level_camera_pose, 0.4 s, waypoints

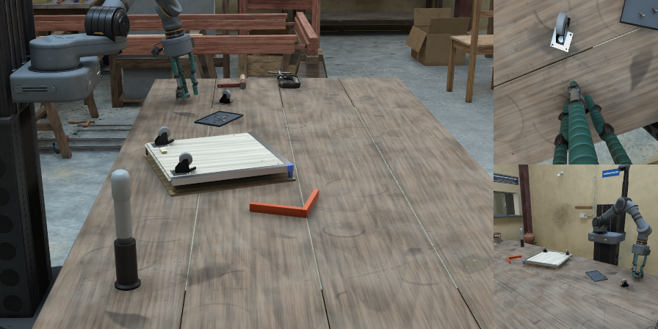R -210 612 2535, 19 98 -2, 37 -9 -92, 38. Base. Camera 649, 0 33 94, 100 1 0
R447653884519598498537491408038 B500500500

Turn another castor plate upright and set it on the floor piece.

R446650884547588499540478411029
